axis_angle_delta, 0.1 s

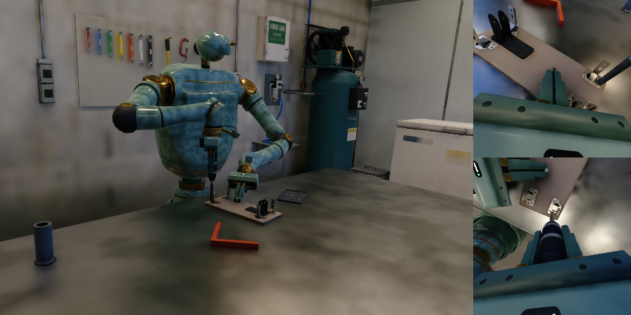R 386 -183 138, 0 0 -100, 71 -71 0, 33. L 452 -113 30, 51 -73 -46, -82 -57 0, 2. Base. Camera 1353 -945 447, -72 66 -21, 67 75 4

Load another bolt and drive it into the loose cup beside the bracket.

right position: 0.0 0.0 0.3; rotation: 0.43 0.90 0.09 0.4; gripper: 0.0
left position: 0.1 -0.1 -0.4; rotation: 0.54 0.82 0.17 0.7; gripper: 0.0
base: 0.0 0.0 0.0
